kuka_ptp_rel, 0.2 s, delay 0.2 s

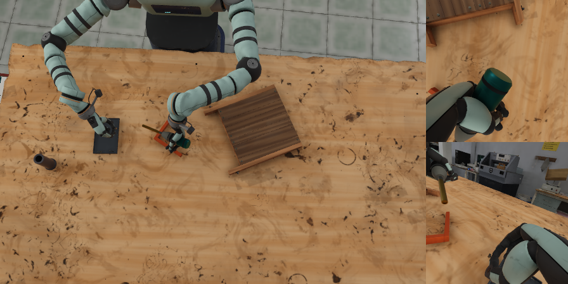R joints 65 68 -27 95 107 -69 48, 646 -214 79, -10 51 -85, 97 24 3, 0, tips 15 32 90, 16 43 91, 6 37 59. L joints 108 38 -59 74 -138 96 -6, 730 11 150, 78 -48 -41, 29 -31 91, 0, tips 14 -44 99, 21 -41 103, 4 -31 98. Torso joints 82. Base. Camera 1034 174 1466, -25 -1 -97, -5 100 1

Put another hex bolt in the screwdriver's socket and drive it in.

R: PTP_REL {A1 0.10, A2 1.65, A3 -1.46, A4 5.07, A5 -7.23, A6 0.86, A7 15.78}
L: SET_index({index_x -0.2, index_y -1.5, index_z 0.8})
